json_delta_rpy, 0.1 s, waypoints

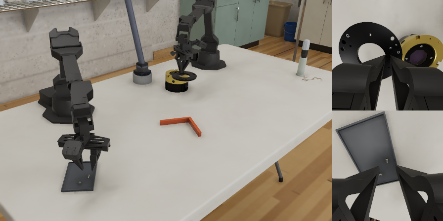R 508 -671 47, 0 0 -100, 79 61 0, 30. L 256 22 127, -1 -1 -100, -91 41 0, 7. Camera 1310 -1138 703, -63 63 -45, 70 71 2

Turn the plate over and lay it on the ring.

{"right": {"position": {"x": 0.8, "y": 0.9, "z": 0.3}, "rotation": {"roll": 0.1, "pitch": -0.1, "yaw": 0.0}, "grip": 0.46}, "left": {"position": {"x": -4.3, "y": 1.4, "z": -6.0}, "rotation": {"roll": 0.6, "pitch": 0.2, "yaw": 3.3}, "grip": 0.05}}
